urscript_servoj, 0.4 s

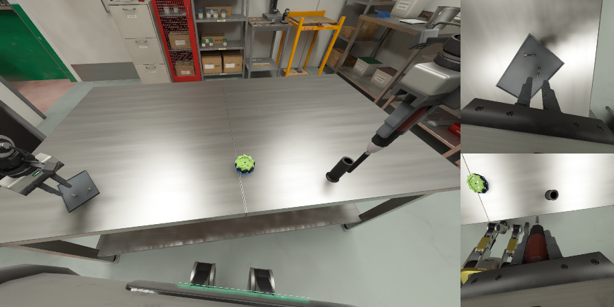R joints 111 68 -93 111 104 -102 27, 386 -306 312, 0 0 -100, 30 -95 0, 30. L joints 60 91 -90 81 -84 61 -114, 306 590 51, 0 0 -100, -98 21 0, 20. Torso joints 413. Base. Head 5 50. Camera 117 7 522, 64 6 -77, 9 -100 0
servoj([1.9418, 1.1793, -1.6251, 1.9410, 1.8066, -1.7871, 0.4774]) # right
rq_move(186) # right
servoj([1.0431, 1.5881, -1.5671, 1.4142, -1.4729, 1.0571, -1.9839]) # left
rq_move(208) # left
set_torso([0.413])
set_base([0.000, 0.000, 0.0000])
set_head([0.0880, 0.8738])

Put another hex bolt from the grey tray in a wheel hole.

servoj([1.9432, 1.1790, -1.6239, 1.9408, 1.8080, -1.7889, 0.4783]) # right
rq_move(209) # right
servoj([1.0456, 1.5859, -1.5625, 1.4037, -1.4703, 1.0647, -1.9919]) # left
rq_move(205) # left
